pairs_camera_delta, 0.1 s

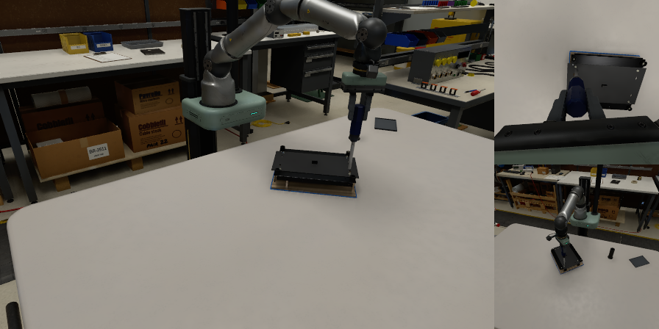R 319 -141 1008, -1 89 45, -100 -2 2, 29. Base. Camera 576, 1 -89 -46

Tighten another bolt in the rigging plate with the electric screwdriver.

position x=+0 y=+0 z=-1 grip=-28
